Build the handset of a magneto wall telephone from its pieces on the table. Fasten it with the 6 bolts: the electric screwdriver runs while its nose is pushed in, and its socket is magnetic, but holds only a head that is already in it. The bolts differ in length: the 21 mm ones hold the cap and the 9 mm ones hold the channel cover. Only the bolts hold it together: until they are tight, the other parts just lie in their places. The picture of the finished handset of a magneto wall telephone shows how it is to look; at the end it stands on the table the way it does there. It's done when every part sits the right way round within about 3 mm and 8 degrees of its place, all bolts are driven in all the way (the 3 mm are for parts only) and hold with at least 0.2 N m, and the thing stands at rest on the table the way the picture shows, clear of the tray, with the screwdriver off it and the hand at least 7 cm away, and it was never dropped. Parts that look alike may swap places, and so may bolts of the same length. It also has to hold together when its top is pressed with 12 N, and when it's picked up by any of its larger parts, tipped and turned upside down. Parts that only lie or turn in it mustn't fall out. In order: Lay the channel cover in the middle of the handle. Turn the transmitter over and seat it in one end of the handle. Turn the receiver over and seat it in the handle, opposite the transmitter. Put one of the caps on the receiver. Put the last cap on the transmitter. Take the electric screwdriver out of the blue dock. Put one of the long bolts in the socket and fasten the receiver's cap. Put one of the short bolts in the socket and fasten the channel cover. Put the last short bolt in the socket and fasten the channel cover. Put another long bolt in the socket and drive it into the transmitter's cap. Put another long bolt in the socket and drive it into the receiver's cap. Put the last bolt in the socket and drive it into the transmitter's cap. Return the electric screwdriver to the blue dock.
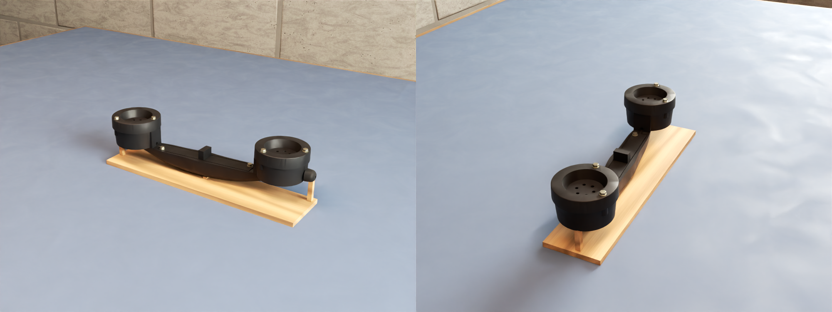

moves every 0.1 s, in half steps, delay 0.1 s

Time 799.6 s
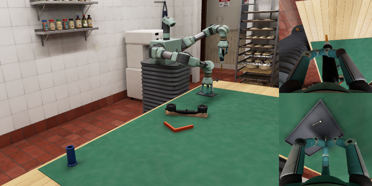C517 R636660750500600500464500407000t500492631i507505631m493504630e578578717 L688597827499600500597501475030t500491637i494483642m459503643e681539897

R496480501
hold
hold
hold
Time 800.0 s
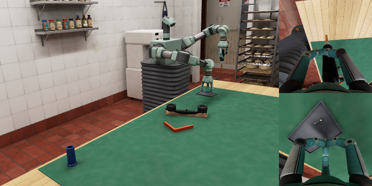C517 R636657751499600500464500407000t500492632i507504632m493504630e578576717 L688597827499600500597501475030t500491637i494483642m459503643e681539897

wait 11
Rt500503499
hold
hold
Ri496497497
hold
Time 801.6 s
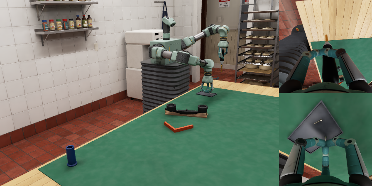C517 R636657751499600500464500407000t500493632i507505632m493504630e578576717 L688597827499600500597501475030t500491637i494483642m459503643e681539897

hold
Rm502498499
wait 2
Rt500503498i496496497
hold
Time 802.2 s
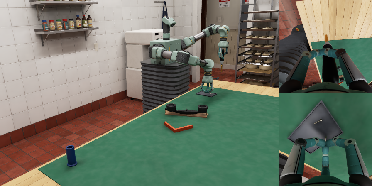C517 R636657751499600500464500407000t500493632i506505632m493504631e578576717 L688597827499600500597501475030t500491637i494483642m459503643e681539897

hold
hold
Rm503499499
hold
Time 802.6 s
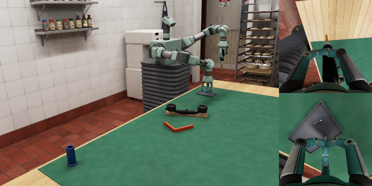C517 R636657751499600500464500407000t500493632i506505632m493504631e578576717 L688597827499600500597501475030t500491637i494483642m459503643e681539897

hold
Ri496497497
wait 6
R498496498502498498500 L495494497500502500500
R496482499512490484500 L487490482498512502500
R492466497525482466500 L478484461497524505500
R491450495535474450500 L466474432495540507500
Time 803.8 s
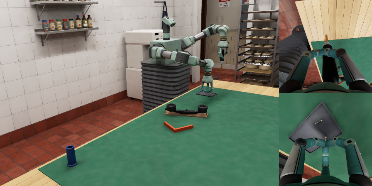C517 R636656751503600503467504406000t500493632i506505632m493504631e577576716 L688597825499600499596501472030t500491637i494483642m459503643e681539896

R491444495540470442500 L457468411493550509500
R493444497539468436500 L451462396493560509500
R496444501539470434500 L450460392489564510500
R498446502536472430500 L448460392487568510500
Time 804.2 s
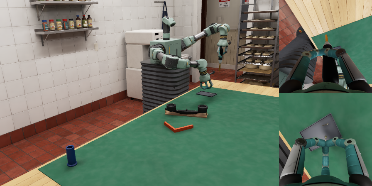C517 R636647751533590528490533406000t500493632i506505632m493504631e556581707 L681592811493600498584504446030t500491637i494483642m459503643e682536885

R501444504534474430500 L444462395485568510500
R503446506530478427500 L444462395485568510500
R505448505528480427500 L444462395485568508500
R505454505526484430500 L448464390483566509500
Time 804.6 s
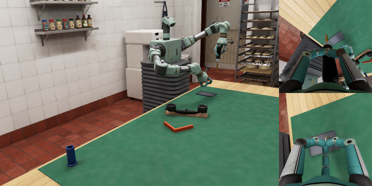C517 R637637752559564550520548415000t500493632i506505632m493504631e537592704 L672586792486599494556504417030t500491637i494483642m459503643e680533868

R507458505521488438500 L449468386481566509500
R505470505516492455500 L451476386479566509500
L448484392479566507500
L448496406479560505500
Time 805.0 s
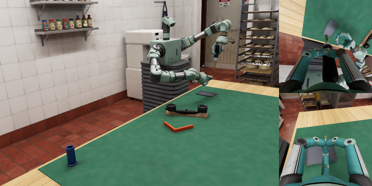C517 R639630753571536560542547422000t500493632i506505632m493504631e527605708 L663581773478597492520496402030t500491637i494483642m459503643e676532850

L450506422480554505500
L461512439484542504500
L469512454486532504500
L482508472492520503500
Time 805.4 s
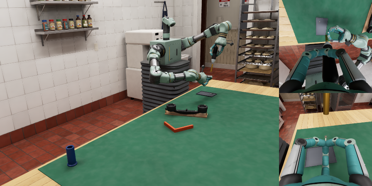C517 R639630753572534561543547423000t500493632i506505632m493504631e526607708 L655583759472596489490486401030t500491637i494483642m459503643e672535837

hold
L498498498498504500500
L499496504
hold
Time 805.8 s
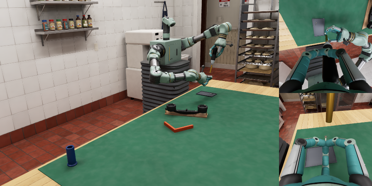C517 R639630753572534561543547423000t500493632i506505632m493504631e527607708 L654584756471595489484484403030t500491637i494483642m459503643e671537833

hold
hold
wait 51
L501502504500500502500
L505512507499500506500
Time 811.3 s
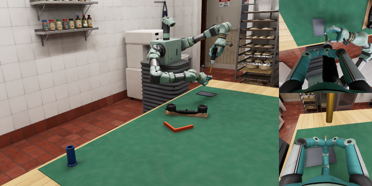C517 R639630753572534561543547423000t500493632i506505632m493504631e527607708 L654584756471595489484484403030t500491637i494483642m459503643e671537833

L507526509497500510500
L508532511498500512500
L503534510497500510500
L497530507
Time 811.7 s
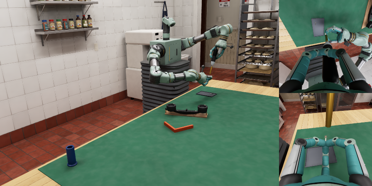C517 R639630753572534561543547423000t500493632i506505632m493504631e527607708 L655588757467594488485482403030t500491637i494483642m459503643e673541834

R498496502 L495522505
L495512505
R498494502
hold
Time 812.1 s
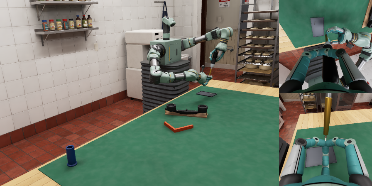C517 R639630753572534561543547423000t500493632i506505632m493504631e526607708 L654593757465593488485481403030t500491637i494483642m459503643e675544835

hold
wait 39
L500496502
L500498502
L500500502
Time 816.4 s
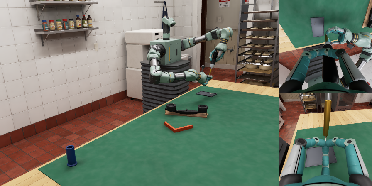C517 R639630753572534561543547423000t500493632i506505632m493504631e526607708 L654593757465593487485481403030t500491637i494483642m459503643e675544835

L499502504
L499502504
L497502505
hold
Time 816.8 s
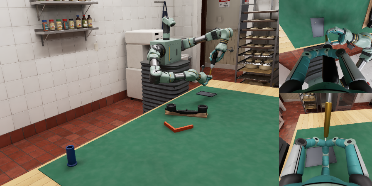C517 R639630753572534561543547423000t500493632i506505632m493504631e526607708 L654594757465593487485481403030t500491637i494483642m459503643e675545835

Rm503498498 L498500502
hold
Ri496496497
Rt500504498i495496496m504497497 L499498504
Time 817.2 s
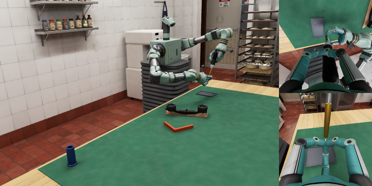C517 R639630753572534561543547423000t500493632i506505632m493504631e526607708 L654594757464593487485481403030t500491637i494483642m459503643e675545835

Rt500505497i494495495m505497496
Rm506496496
hold
hold
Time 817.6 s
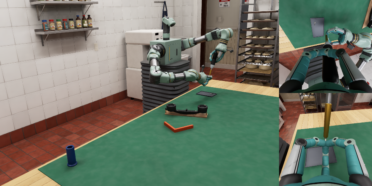C517 R639630753572534561543547423000t500493632i506505632m493504631e526607708 L654594757464593488485481403030t500491637i494483642m459503643e675545835

Ri493495495
L498496502498508500500
L498496498496518499500
Ri495496496m505497497 L497494496491530495500
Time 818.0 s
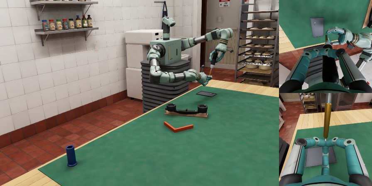C517 R639630753572534561543547423000t500493632i505505632m493504632e526607708 L654594757464593488484481403030t500491637i494483642m459503643e675545835

Rt500503498i496496497m504498498 L497492494487538494500
L495492495485544494500
L493496497485546494500
L492496497487546494500
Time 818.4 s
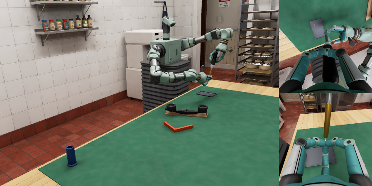C517 R639630753572534561543547423000t500493632i506505633m493504632e526607708 L654594756464593489465476409030t500491637i494483642m459503643e674545833

L492496499487544492500
L494494499491526495500
L499494504500498500500
L503494508509472505500
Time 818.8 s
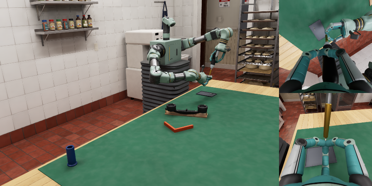C517 R639630753572534561543547423000t500493632i506504633m493504632e526607708 L653594755466593491443472423030t500491637i494483642m459503643e672544831

Ri496497496 L506496511513458506500
L506498511513454506500
L504500512513454506500
L504500514513454508500
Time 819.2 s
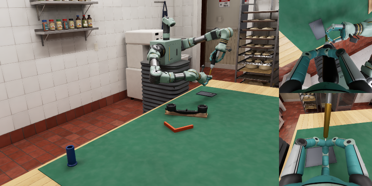C517 R639630753572534561543547423000t500493632i506504633m493504632e527607708 L654593755465593490459475412030t500491637i494483642m459503643e673544832

L502500514513454508500
L502498514513454508500
L502498512513456506500
L500496512513456506500
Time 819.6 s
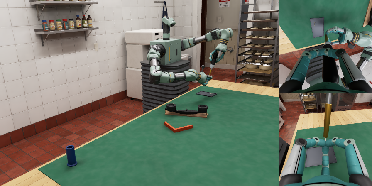C517 R639630753572534561543547423000t500493632i506504633m493504632e526607708 L654594757464593488485481403030t500491637i494483642m459503643e675545835

L500496512513456506500
L498496512513454506500
L500496512513454506500
Rt500504498 L498496512513454508500
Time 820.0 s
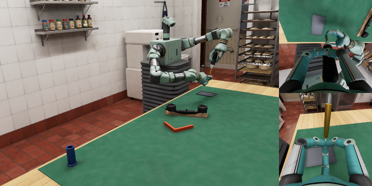C517 R639630753572534561543547423000t500493632i506504633m493504632e526607708 L654594758464592486511489401030t500491637i494483642m459503643e676545837

L498496512513456508500
L496496513513456508500
L494496513513456506500
L494496513513454506500e501494510
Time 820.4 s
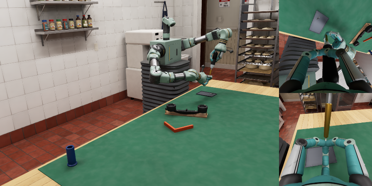C517 R639630753572534561543547423000t500493632i506505633m493504632e526607708 L654594760464592484537498407030t500491637i494483642m459503643e678546840

L496496513513454506500
L496496513513454508500
L495496511513454508500
L494496511513454508500
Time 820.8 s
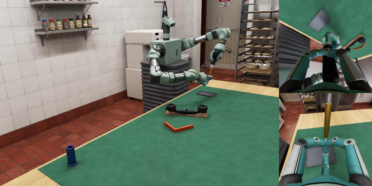C517 R639630753572534561543547423000t500494632i506505633m493504632e526607708 L653594761466592482560506421030t500491637i494483642m459503643e678544842

L494496511513456506500
L491496509513456506500
L491496509513456506500
L493494507511464506500
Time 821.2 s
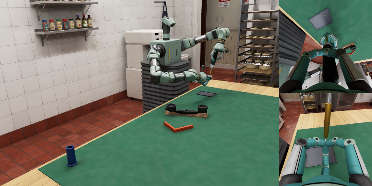C517 R639630753572534561543547423000t500494632i506505633m493504632e526607708 L652594762467592480578515440030t500491637i494483642m459503643e679544844

L497492507507478503500
L499488504
L501484506
L503480506
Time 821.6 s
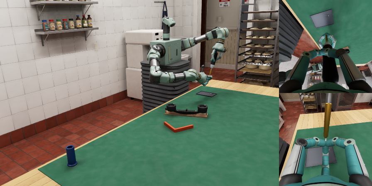C517 R639630753572534561543547423000t500494632i506505633m493504632e526607708 L652594763468593480587520454030t500491637i494483642m459503643e679543845

L505476507
L505480505
L503486506
R499500504 L501492504
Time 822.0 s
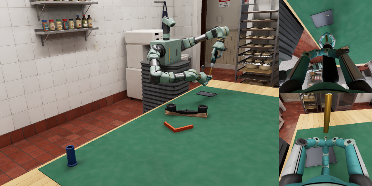C517 R639630753572534561543547423000t500494632i506505633m493504632e527607708 L652591763468593480587519454030t500491637i494483642m459503643e678541845

hold
hold
hold
R500496502
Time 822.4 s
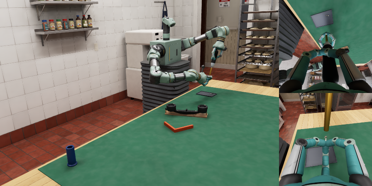C517 R639630753572534561543547423000t500494632i506505633m493504632e526607708 L653590763468593480587519454030t500491637i494483642m459503643e678541845

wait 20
Ri495497497
hold
hold
hold
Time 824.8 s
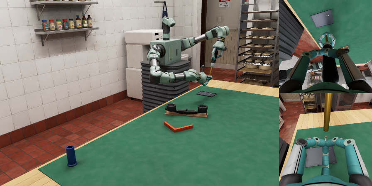C517 R639630753572534561543547423000t500493633i506505633m493504632e527607708 L653591763468593480587519454030t500491637i494483642m459503643e678541845

hold
Ri495498496
hold
hold
hold
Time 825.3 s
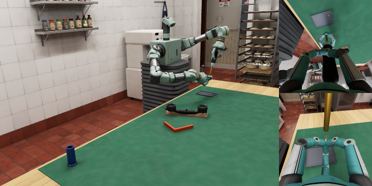C517 R639630753572534561543547423000t500494633i506505633m493504632e527607708 L653591763468593480587519454030t500491637i494483642m459503643e678541845

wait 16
L498506500
L496516499
L494520499
R498496502 L496514499
L496506501
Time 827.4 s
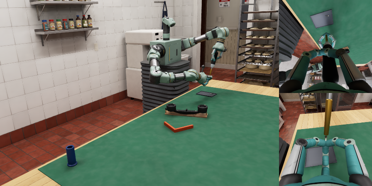C517 R639630753572534561543547423000t500494633i506505633m493504632e527607708 L652593763468593480587520454030t500491637i494483642m459503643e679543845

L496502503
hold
hold
hold
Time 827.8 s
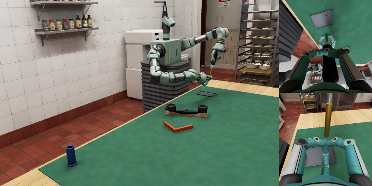C517 R639630753572534561543547423000t500494633i505505633m493505632e526607708 L652594762468593480587519454030t500491637i494483642m459503643e679543845

hold
hold
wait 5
L497496505502492502500
L497496505505480503500
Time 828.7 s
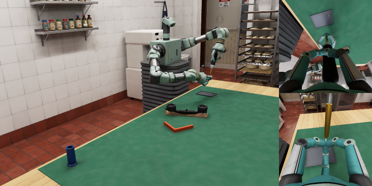C517 R639630753572534561543547423000t500494633i505505633m493505632e526607708 L652594762468593479587519454030t500491637i494483642m459503643e679543845

L495494507509468505500
L495492507511460506500
L491494507513458506500
L489498506513456506500
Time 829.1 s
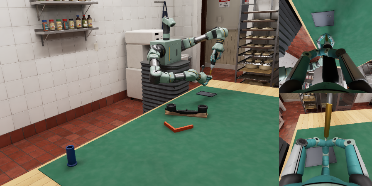C517 R639630753572534561543547423000t500494633i505505633m493505632e526607708 L651594763469593479593524471030t500491637i494483642m459503643e679543845

L487498506513456506500
L489496506513456506500
Ri496496496 L495494505507476503500
L501494504498504500500
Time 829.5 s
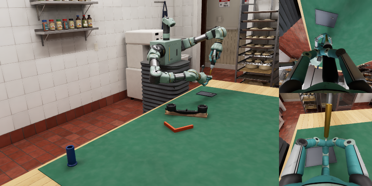C517 R639630753572534561543547423000t500494633i505506633m492505632e526607708 L650594763472593478596529498030t500491637i494483642m459503643e679541846

L506496501491530495500
L508498501487542494500
L508500499487546494500
L506500497485546494500
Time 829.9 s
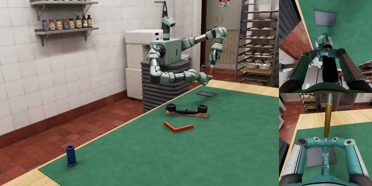C517 R639630753572534561543547423000t500494633i505505633m492505632e526607708 L650594763471593479595526483030t500491637i494483642m459503643e679542846

L506498497487546494500
L506498497487546492500
L506498497487546492500
Rt500503497 L506500497485544494500
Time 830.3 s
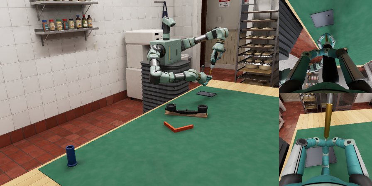C517 R639630753572534561543547423000t500494633i505505633m493505632e526607708 L652594762468593480588520456030t500491637i494483642m459503643e679543844

L506498497485544494500
L506498497487544494500
L504496497487546492500
L503496495487546492500
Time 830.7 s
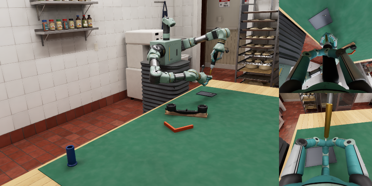C517 R639630753572534561543547423000t500493632i505505633m493505632e526607708 L653594761467592481574513434030t500491637i494483642m459503643e679544843

L503496495485546494500
L505496495487546494500
L505496495487546494500
L503496495487544494500
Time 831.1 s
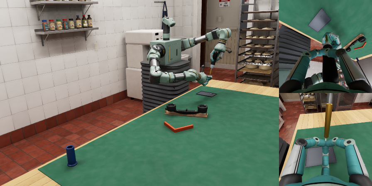C517 R639630753572534561543547423000t500493632i505505633m493504632e526607708 L654594760465592483554504416030t500491637i494483642m459503643e678545841

L501496496485544494500
L501496494485544494500
L499496494485546492500
L499498494487546492500
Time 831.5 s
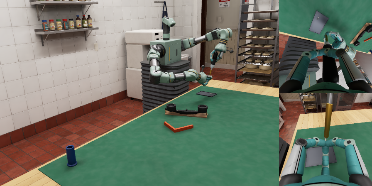C517 R639630753572534561543547423000t500493632i505505633m493504632e526607708 L654594759464592485530496405030t500491637i494483642m459503643e677545839

L499498494487546492500
L499498494487544494500
L497498494487544494500
L497498494487544494500
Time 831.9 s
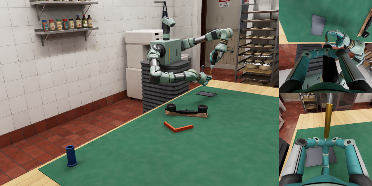C517 R639630753572534561543547423000t500493632i505505633m492504632e526607708 L654594757465593487504487401030t500491637i494483642m459503643e675545836

L498496498489536494500
L500492502
L501488504
L501484506
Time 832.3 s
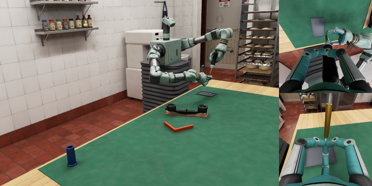C517 R639630753572534561543547423000t500493632i505505633m493504632e526607708 L654594756465593489484482403030t500491637i494483642m459503643e674545834

L503480506
L505476507
L505480505
L501486506
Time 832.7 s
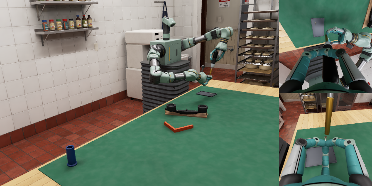C517 R639630753572534561543547423000t500493632i506505633m493504632e526607708 L655592757465593488484482403030t500491637i494483642m459503643e674543834

R501500504
hold
hold
hold
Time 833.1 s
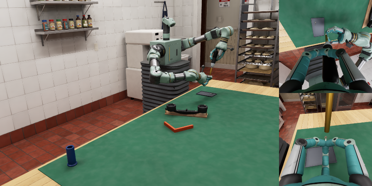C517 R639630753572534561543547423000t500493632i506505633m493504632e527607708 L655591757465593488484482403030t500491637i494483642m459503643e674543834

L501496504
hold
hold
hold
L499496504
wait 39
L501492504500500502500
L503482504
L507472505
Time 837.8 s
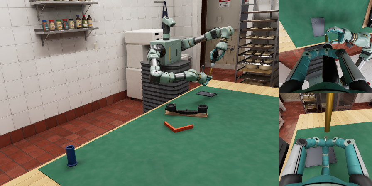C517 R639630753572534561543547423000t500493632i506505633m493504632e527607708 L655591757465593488484482403030t500491637i494483642m459503643e674543834

L507466507500500502500
L507468507
hold
hold
